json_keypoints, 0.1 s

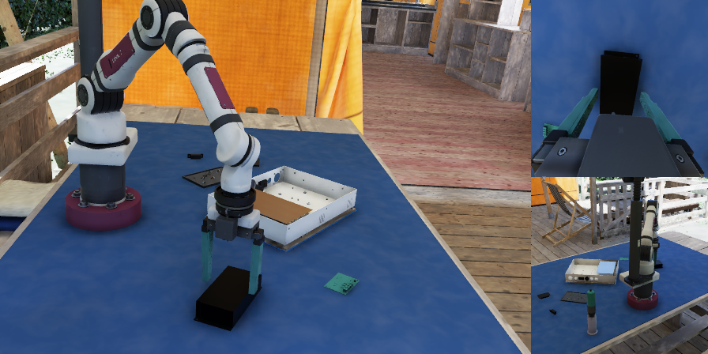R 298 -341 47, 0 0 -100, -92 39 0, 78. Camera 283 -1167 557, 7 93 -35, 100 -5 8
{"arm": {"points": [298.4, -340.1, 167.0, 343.1, -359.6, 46.9, 252.6, -321.6, 47.2]}}

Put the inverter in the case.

{"arm": {"points": [299.9, -341.5, 154.4, 345.0, -360.6, 34.4, 254.9, -321.8, 34.5]}}
